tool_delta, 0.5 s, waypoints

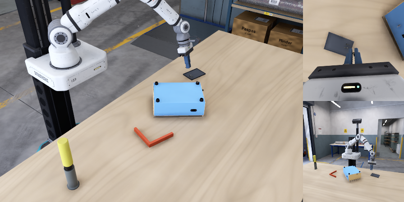R 208 894 1524, 21 95 -22, -47 -10 -88, 6. Base. Camera 978, 0 60 80, 100 0 0

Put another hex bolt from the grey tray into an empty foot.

R481621449476553532494 B500500500
